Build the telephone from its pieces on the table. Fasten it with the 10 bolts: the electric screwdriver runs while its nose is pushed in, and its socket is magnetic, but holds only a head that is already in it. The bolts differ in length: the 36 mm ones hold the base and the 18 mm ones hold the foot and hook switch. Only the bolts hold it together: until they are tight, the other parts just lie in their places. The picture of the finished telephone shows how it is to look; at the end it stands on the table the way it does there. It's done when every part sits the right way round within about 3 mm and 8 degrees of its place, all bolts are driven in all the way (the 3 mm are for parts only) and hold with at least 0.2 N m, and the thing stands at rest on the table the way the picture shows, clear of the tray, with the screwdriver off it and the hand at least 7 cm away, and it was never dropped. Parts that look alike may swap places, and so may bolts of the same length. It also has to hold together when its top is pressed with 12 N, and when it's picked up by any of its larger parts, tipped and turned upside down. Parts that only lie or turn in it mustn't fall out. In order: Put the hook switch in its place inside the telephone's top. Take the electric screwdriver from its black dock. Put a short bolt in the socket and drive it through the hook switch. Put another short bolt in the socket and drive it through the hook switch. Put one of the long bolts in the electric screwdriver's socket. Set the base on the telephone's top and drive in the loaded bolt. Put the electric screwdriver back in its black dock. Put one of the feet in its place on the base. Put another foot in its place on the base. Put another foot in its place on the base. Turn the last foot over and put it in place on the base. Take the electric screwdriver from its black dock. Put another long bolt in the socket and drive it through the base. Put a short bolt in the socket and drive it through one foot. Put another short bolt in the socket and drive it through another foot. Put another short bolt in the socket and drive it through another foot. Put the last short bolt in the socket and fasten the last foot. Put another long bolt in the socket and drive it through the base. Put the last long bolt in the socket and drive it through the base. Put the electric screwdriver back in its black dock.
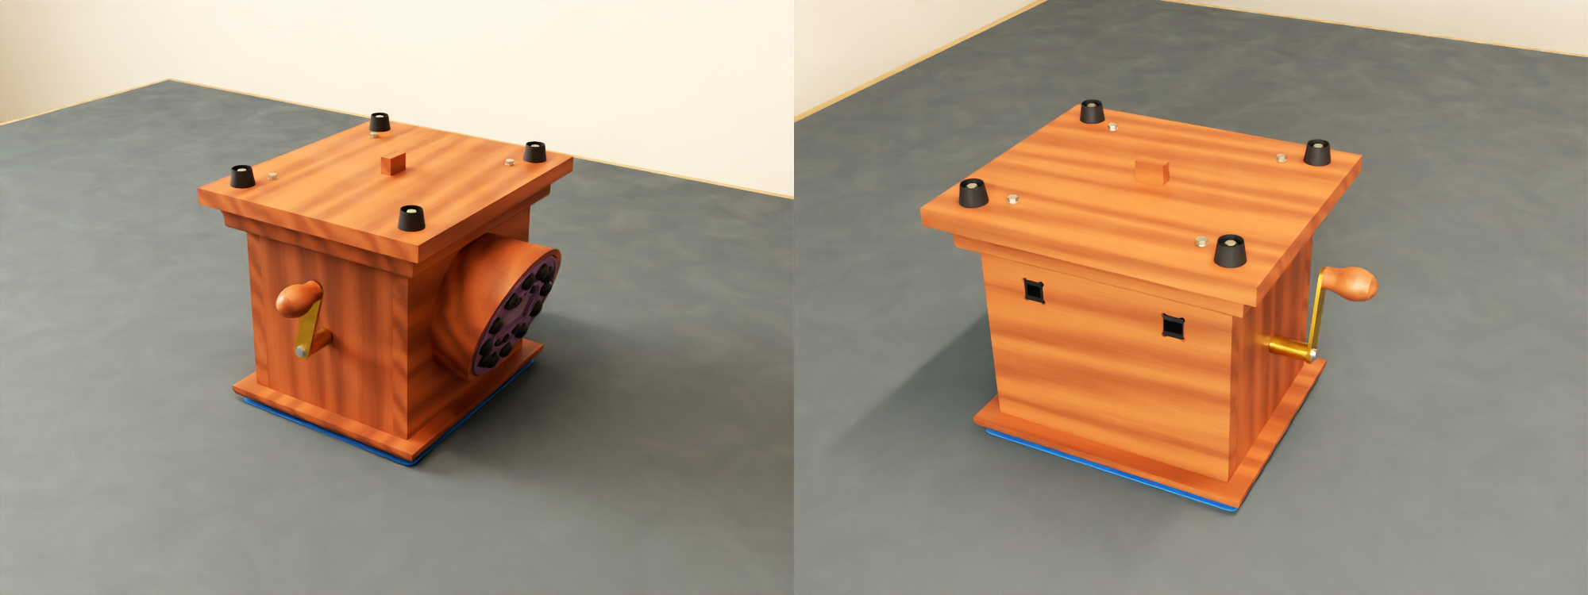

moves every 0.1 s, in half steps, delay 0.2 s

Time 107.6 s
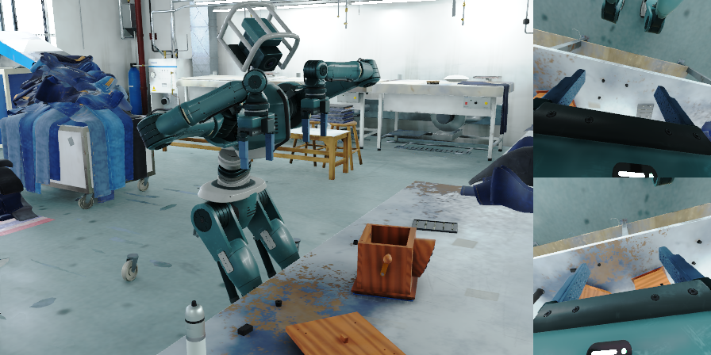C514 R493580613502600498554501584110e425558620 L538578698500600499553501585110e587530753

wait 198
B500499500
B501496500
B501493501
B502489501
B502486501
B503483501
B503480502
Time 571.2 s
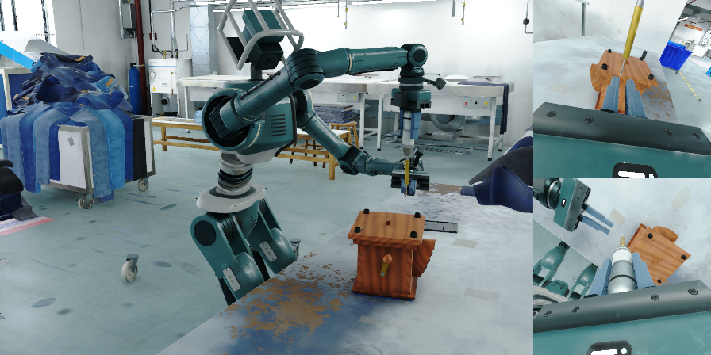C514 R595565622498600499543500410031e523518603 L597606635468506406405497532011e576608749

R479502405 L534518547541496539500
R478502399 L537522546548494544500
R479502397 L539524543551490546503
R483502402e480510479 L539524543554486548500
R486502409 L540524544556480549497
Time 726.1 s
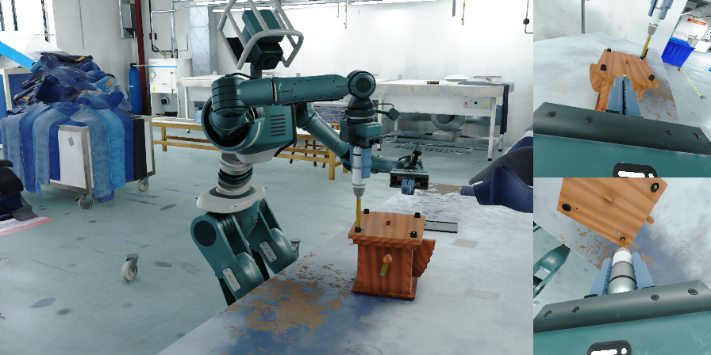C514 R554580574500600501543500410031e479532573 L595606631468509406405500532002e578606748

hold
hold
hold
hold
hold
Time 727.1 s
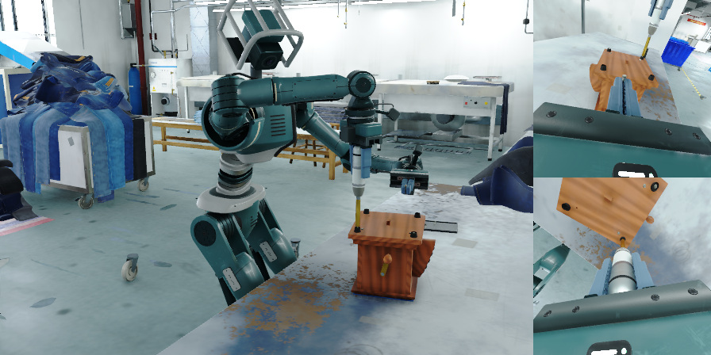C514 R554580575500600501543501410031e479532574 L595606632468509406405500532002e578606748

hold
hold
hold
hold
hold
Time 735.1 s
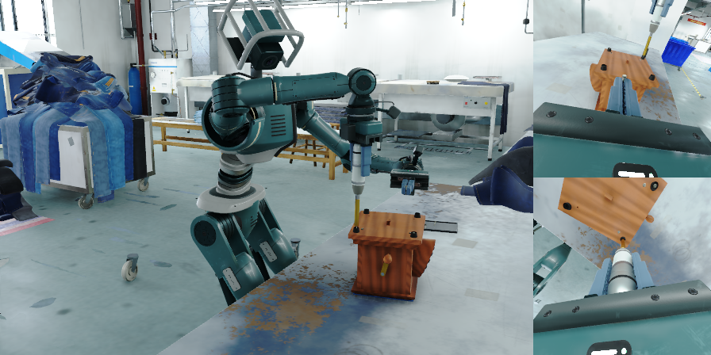C514 R554578574499600501543502410031e479531574 L595606631468509406405500532002e578606748

hold
hold
hold
hold
hold
hold
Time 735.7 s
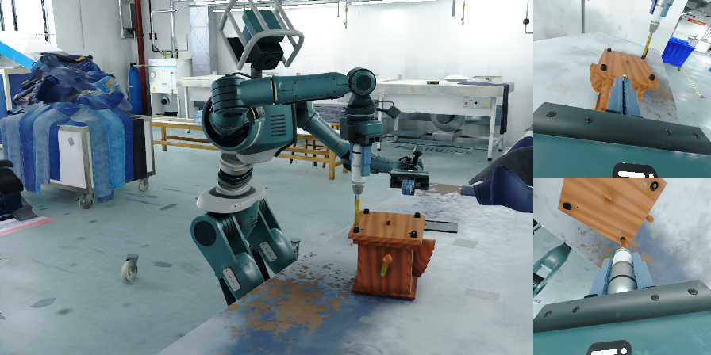C514 R554578574499600501543502410031e479531574 L595606631468509406405500532002e578606748

hold
hold
hold
hold
hold
hold
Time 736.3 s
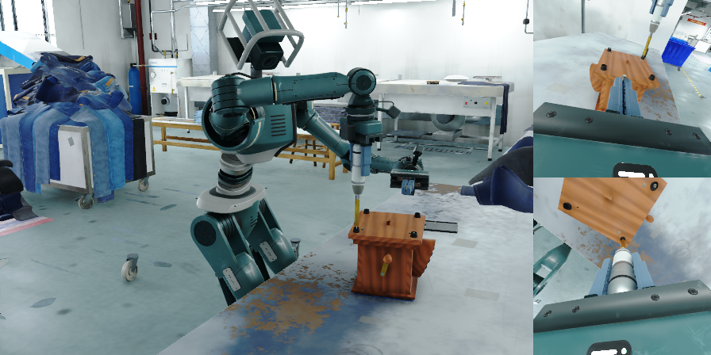C514 R554578574499600501543501410031e479531574 L595606631468509406405500532002e578606748

hold
hold
hold
hold
hold
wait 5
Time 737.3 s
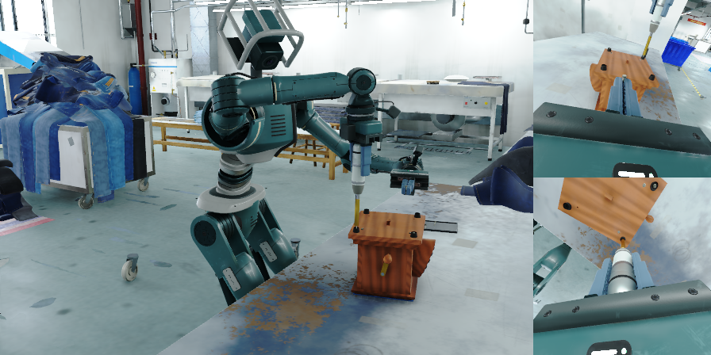C514 R554578574499600501543501410031e479531574 L595606631468509406405500532002e578606748

R501498498
R502500497
hold
hold
hold
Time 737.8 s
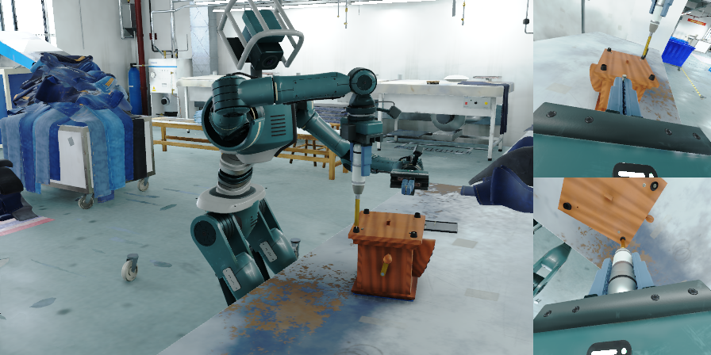C514 R554578574499600502543502410031e479531574 L595606631468509406405500532002e578606748

hold
hold
hold
hold
hold
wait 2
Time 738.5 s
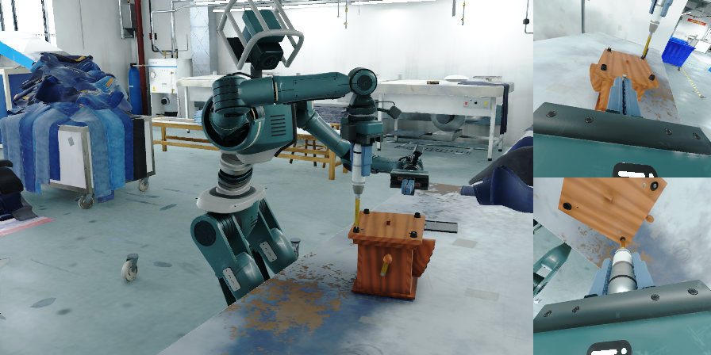C514 R554578574499600502543502410031e479531574 L595606631468509406405500532002e578606748

hold
hold
hold
hold
hold
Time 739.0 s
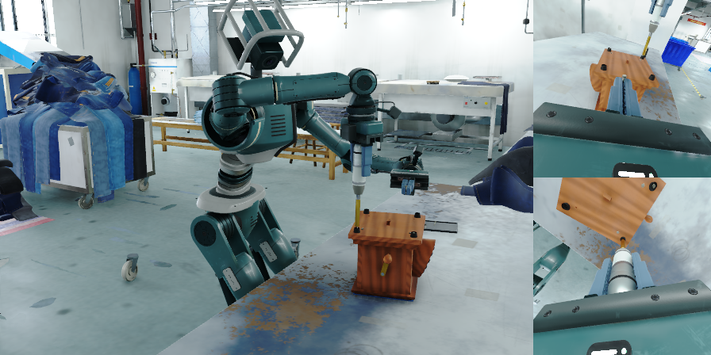C514 R554578574499600500543501410031e479531574 L595606631468509406405500532002e578606748

hold
hold
hold
hold
hold
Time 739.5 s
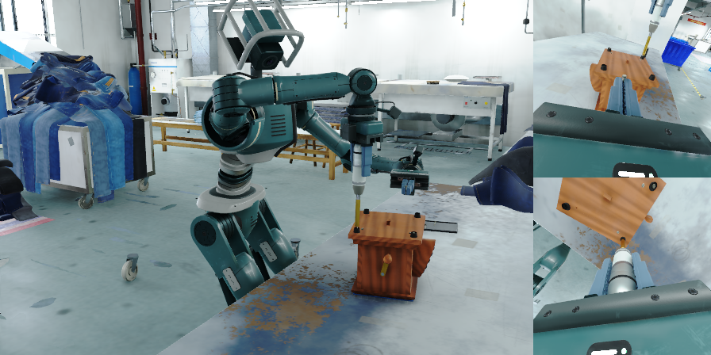C514 R554579574499600501543501410031e479531574 L595606631468509406405500532002e578606748

hold
hold
hold
hold
hold
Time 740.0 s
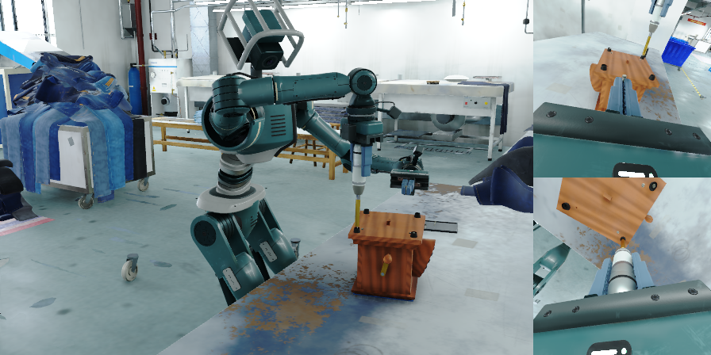C514 R554579574499600501543501410031e479531574 L595606631468509406405500532002e578606748

hold
hold
hold
hold
R500498500497500501500
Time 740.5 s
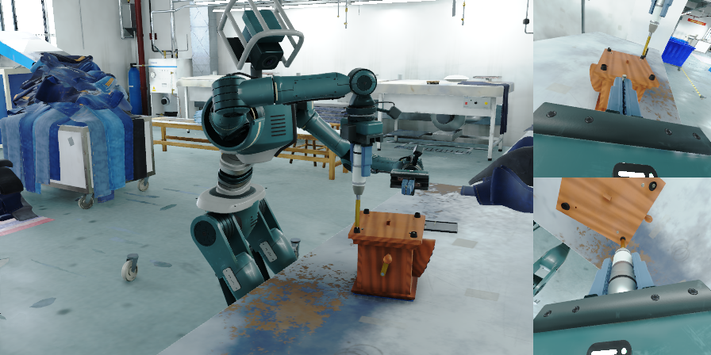C514 R554579574499600501543501410031e479531574 L595606631468509406405500532002e578606748

R500498500e501492503
hold
hold
hold
R500498500
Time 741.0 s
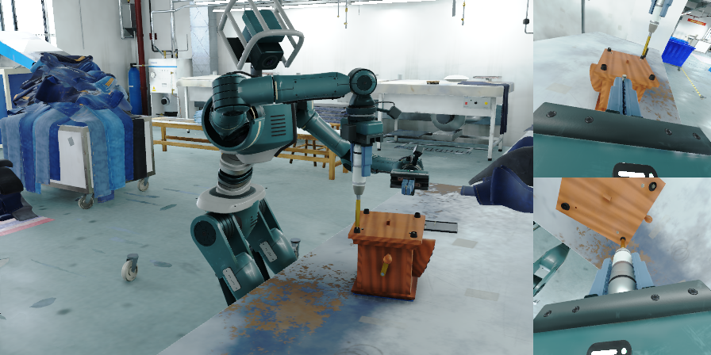C514 R554579574499600500543500410031e479530574 L595606631468509406405500532002e578606748

hold
hold
hold
hold
hold
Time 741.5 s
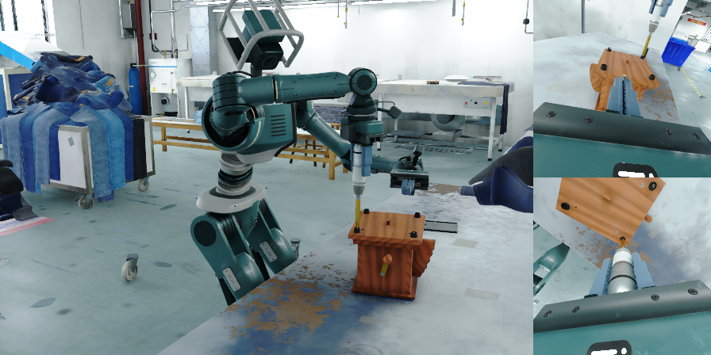C514 R554578574499600500543501410031e479530574 L595606631468509406405500532002e578606748

hold
R503498499
R503498499
hold
R503498499
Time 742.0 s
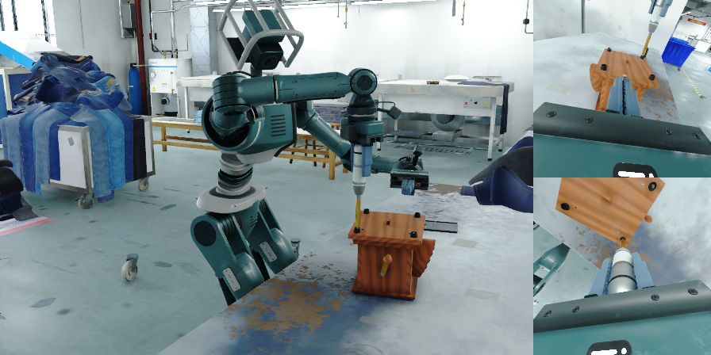C514 R555579573499600500543500410031e479530574 L595606631468509406405500532002e578606748

hold
hold
R500498500
hold
hold
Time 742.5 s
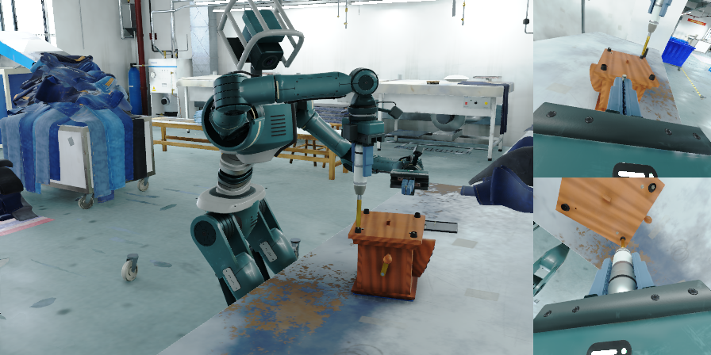C514 R555578573499600500543500410031e480530574 L595606631468509406405500532002e578606748

hold
hold
hold
hold
hold
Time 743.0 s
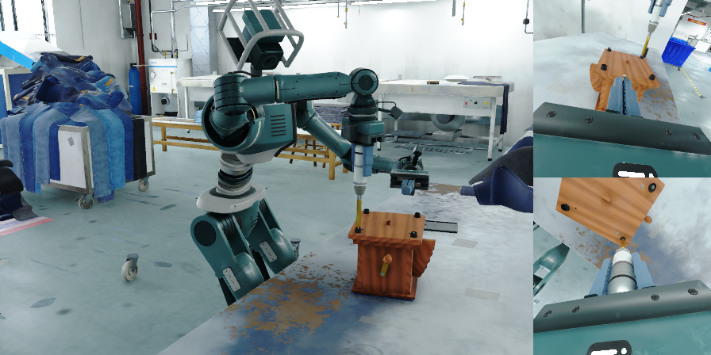C514 R555578574499600500543501410031e480530574 L595606631468509406405500532002e578606748

hold
hold
hold
hold
hold
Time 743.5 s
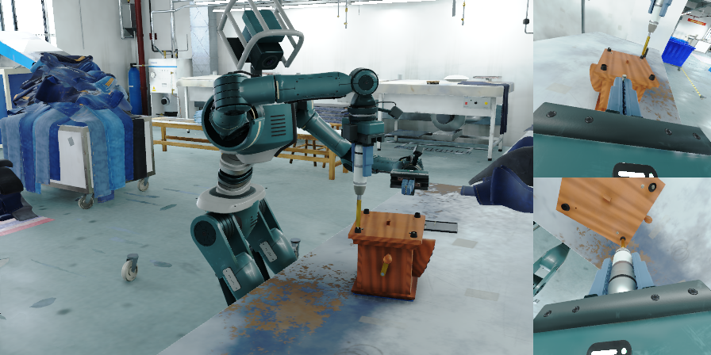C514 R555578573499600500543501410031e480530574 L595606631468509406405500532002e578606748

R500498500
hold
hold
hold
hold
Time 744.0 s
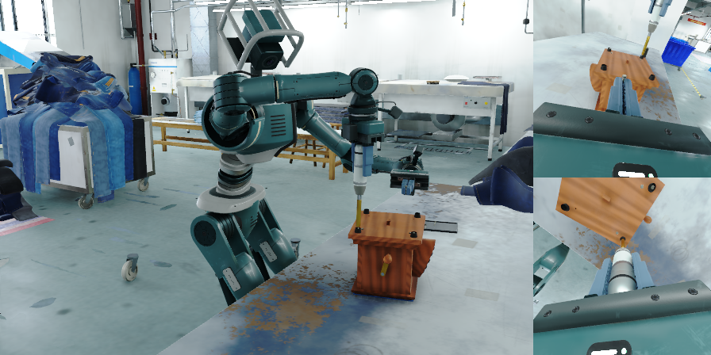C514 R555578574499600500543500410031e480530574 L595606631468509406405500532002e578606748

hold
hold
hold
hold
hold
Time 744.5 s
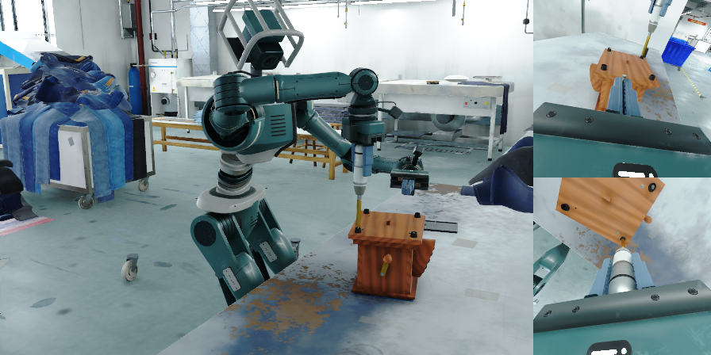C514 R555578574499600500543501410031e480530574 L595606631468509406405500532002e578606748

hold
hold
hold
hold
hold
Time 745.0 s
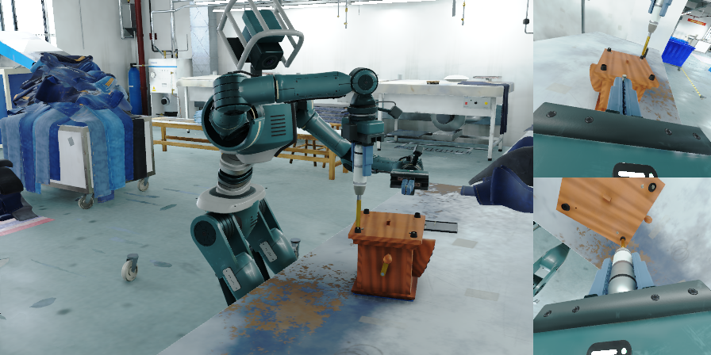C514 R555578573499600500543501410031e480530574 L595606631468509406405500532002e578606748

hold
hold
hold
hold
hold
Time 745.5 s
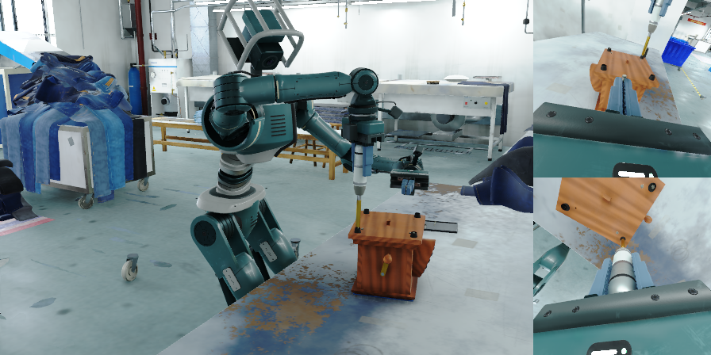C514 R555578574499600500543500410031e480530574 L595606631468509406405500532002e578606748

hold
hold
hold
hold
hold
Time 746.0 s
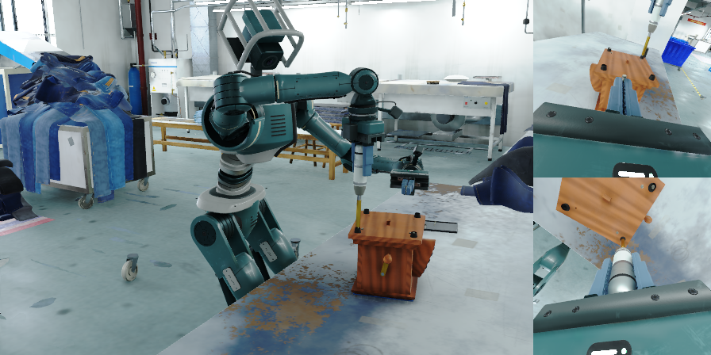C514 R555578574499600500543501410030e480530574 L595606631468509406405500532002e578606748

hold
hold
hold
hold
hold
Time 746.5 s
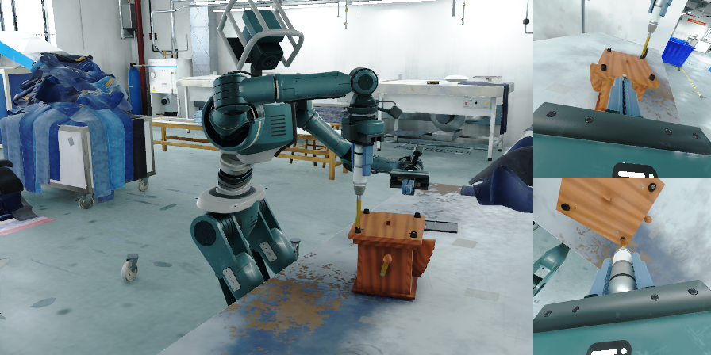C514 R555578574499600500543501410031e480530574 L595606631468509406405500532002e578606748

hold
hold
hold
hold
hold
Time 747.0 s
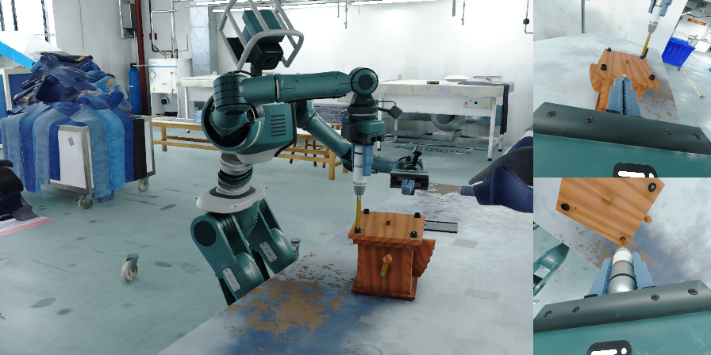C514 R555578574499600500543501410031e480530574 L595606631468509406405500532002e578606748

hold
hold
hold
R501502498
R500500500
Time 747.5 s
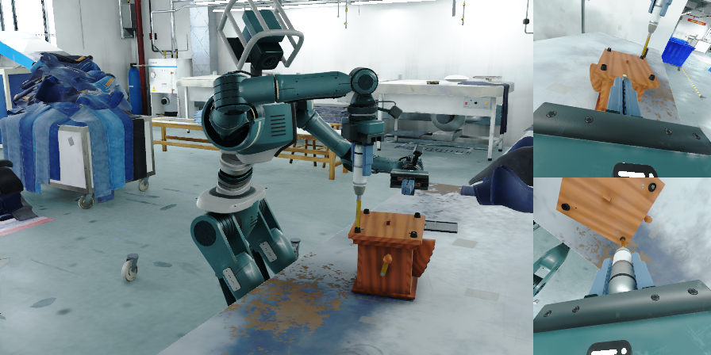C514 R555578574499600500543501410031e480530574 L595606631468509406405500532002e578606748

hold
hold
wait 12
R499500502
R499498504
hold
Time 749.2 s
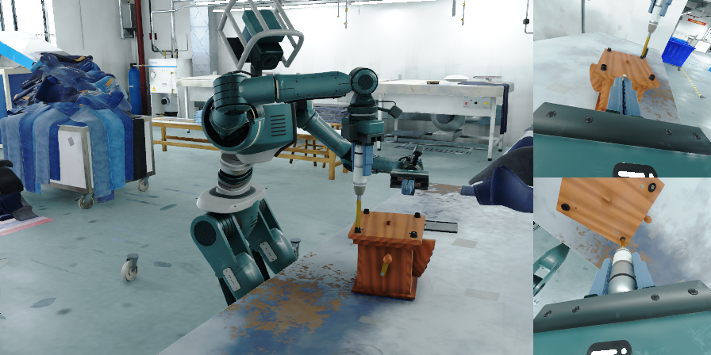C514 R555578574499600500543500410031e480530574 L595606631468509406405500532002e578606748

hold
R499500502
hold
hold
hold
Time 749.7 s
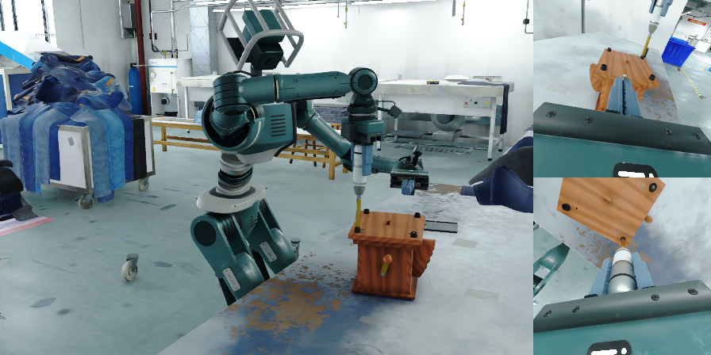C514 R555578574499600500543500410031e479530574 L595606631468509406405500532002e578606748

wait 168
R500498500
R500496500
hold
R498494499501500498500
hold
R497494501501500498500
R497496501
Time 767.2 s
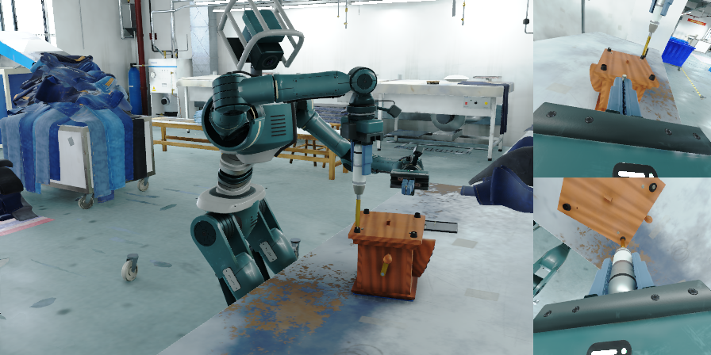C514 R555578574500600500543501410031e479530574 L595606631468509406405500532002e578606748

hold
hold
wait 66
R500500500
R500502500
R500506500
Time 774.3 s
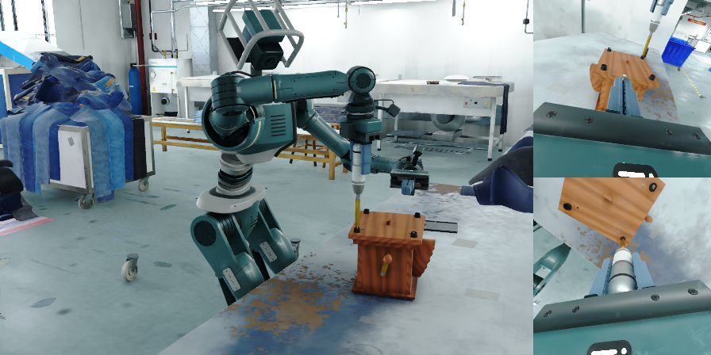C514 R554577574500600501543501410031e478530574 L595606631468509406405500532002e578606748

R499506502
R499508502
R500512500
R501514498
R501514498
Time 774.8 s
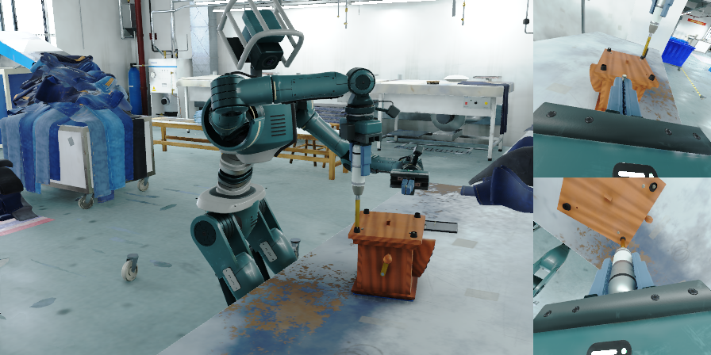C514 R554578574500600500543500410031e478531574 L595606631468509406405500532002e578606748

R503512499501500498500
R503512499
hold
hold
hold
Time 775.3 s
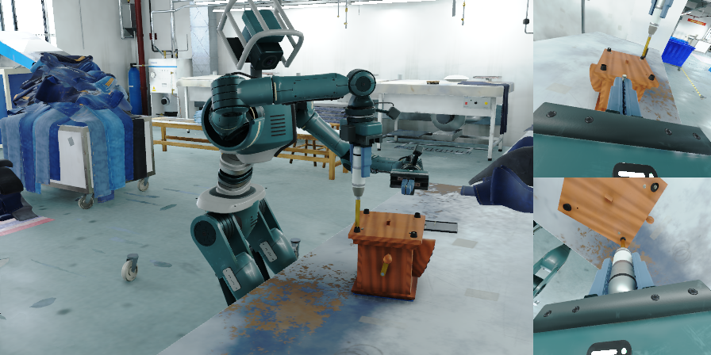C514 R554579574500600501543501410031e479531574 L595606631468509406405500532002e578606748

hold
R497512498
hold
hold
R498514496
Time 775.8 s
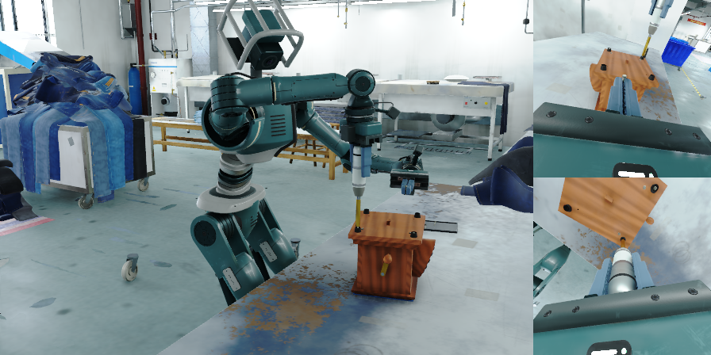C514 R554579575501600501543501410031e478531574 L595606631468509406405500532002e578606748

hold
R501514496
hold
R499516497
hold
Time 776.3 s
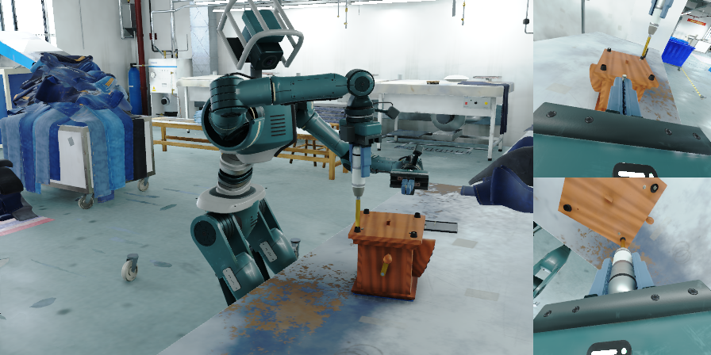C514 R554579574501600501543501410031e478531574 L595606631468509406405500532002e578606748

hold
hold
hold
hold
R499516497
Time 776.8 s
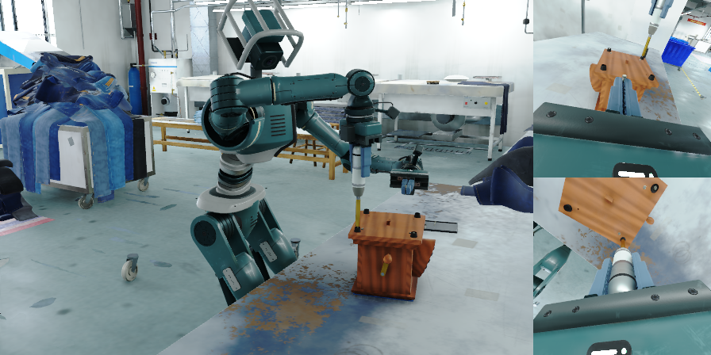C514 R554579574501600501543501410031e478531574 L595606631468509406405500532002e578606748

hold
hold
hold
hold
hold
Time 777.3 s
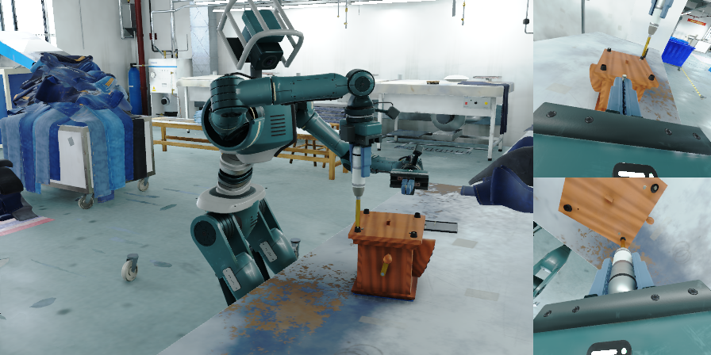C514 R554579575501600501543501410031e478531574 L595606631468509406405500532002e578606748

hold
hold
hold
hold
hold
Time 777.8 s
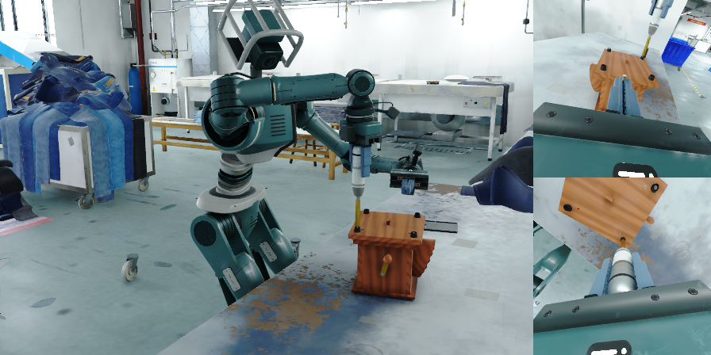C514 R554579575501600501543501410031e478531574 L595606631468509406405500532002e578606748

hold
hold
hold
hold
hold
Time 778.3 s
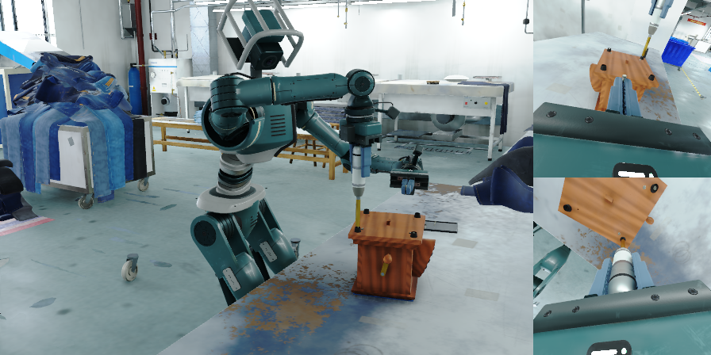C514 R554579575501600501543501410031e478531574 L595606631468509406405500532002e578606748

hold
hold
hold
hold
hold
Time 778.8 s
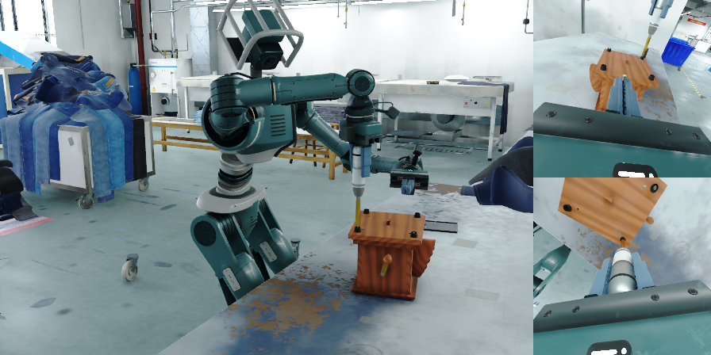C514 R554579575501600501543501410031e478531574 L595606631468509406405500532002e578606748

hold
hold
hold
hold
hold
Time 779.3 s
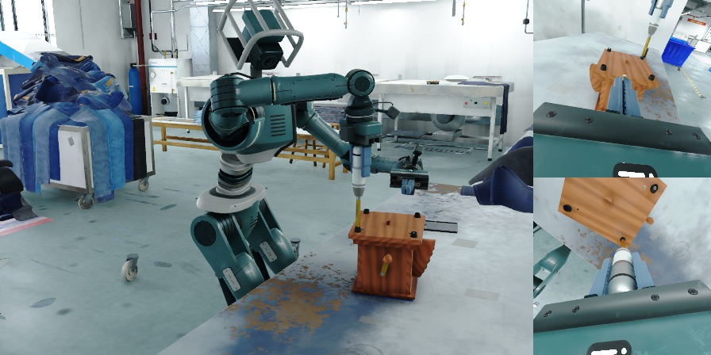C514 R554579575501600501543501410031e478531574 L595606631468509406405500532002e578606748

hold
hold
hold
hold
hold
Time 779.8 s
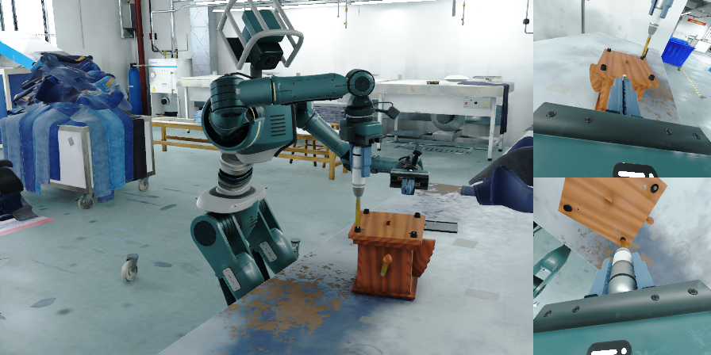C514 R554579574501600501543501410031e478531574 L595606631468509406405500532002e578606748

hold
hold
hold
hold
hold
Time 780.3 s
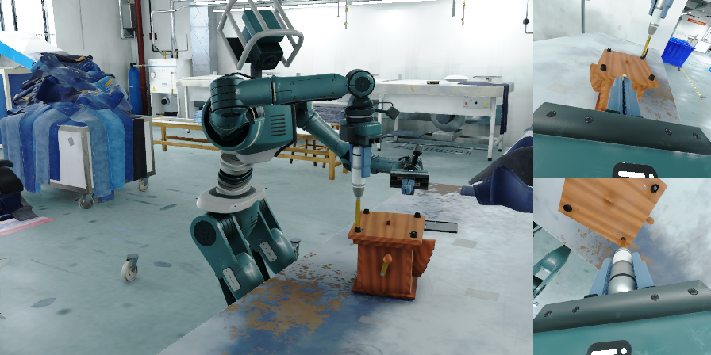C514 R554579575501600501543501410031e478531574 L595606631468509406405500532002e578606748

hold
hold
hold
hold
hold
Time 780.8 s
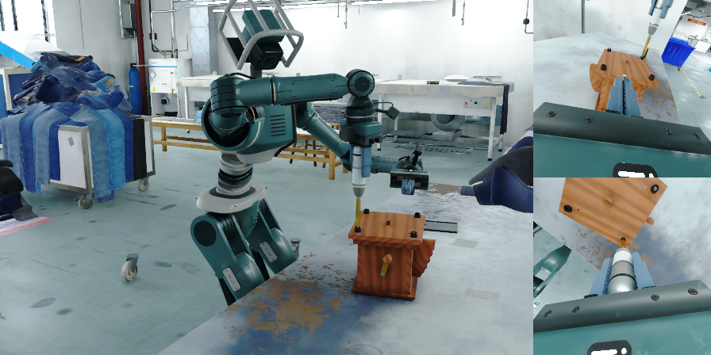C514 R555579575502600501543501410031e478531573 L595606631468509406405500532002e578606748

hold
hold
hold
hold
R499516497
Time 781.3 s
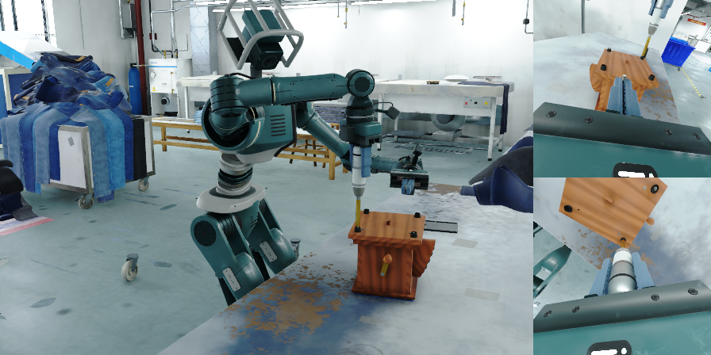C514 R554579574502600501543501410031e478531573 L595606631468509406405500532002e578606748

hold
R498518496
R498516496
hold
hold
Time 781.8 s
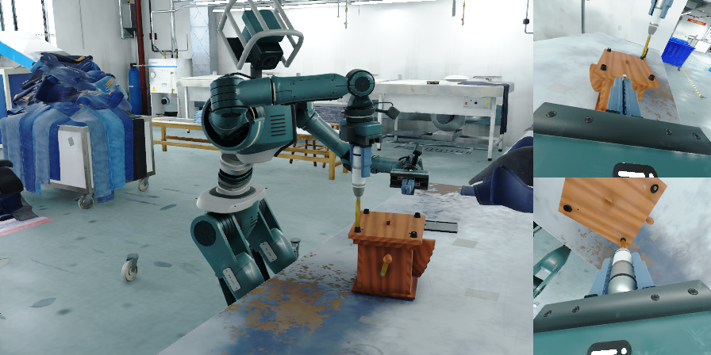C514 R554579574501600501543500410031e478531574 L595606631468509406405500532002e578606748

hold
hold
hold
hold
hold
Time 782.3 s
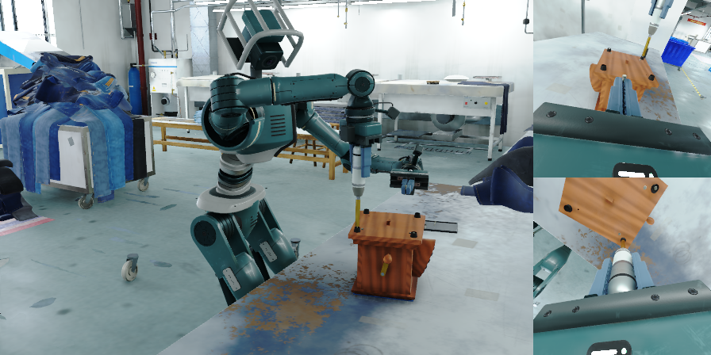C514 R554579575501600502543501410031e478531573 L595606631468509406405500532002e578606748

hold
hold
hold
R498516496
hold
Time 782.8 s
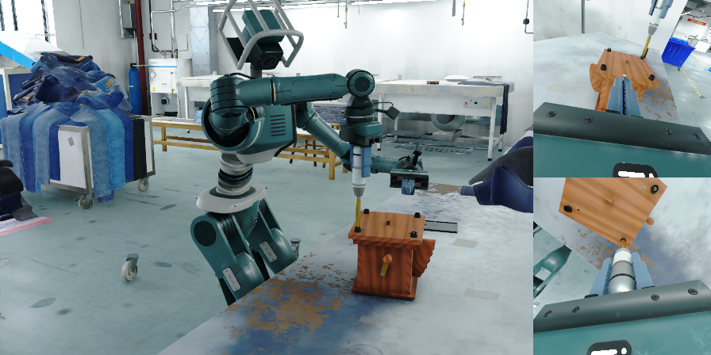C514 R554579574501600501543500410031e478531573 L595606631468509406405500532002e578606748

hold
hold
hold
hold
hold
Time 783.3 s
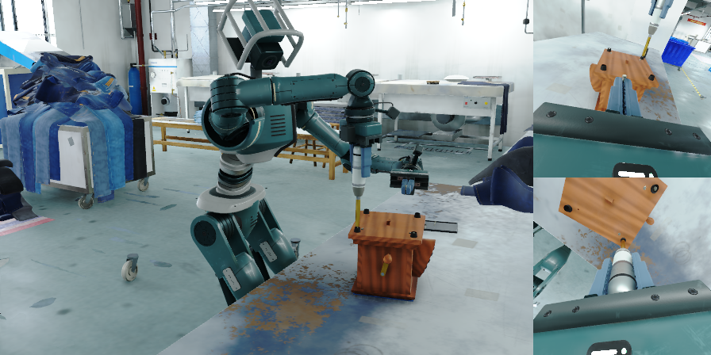C514 R554579575501600502543501410031e478531573 L595606631468509406405500532002e578606748

hold
hold
hold
hold
hold
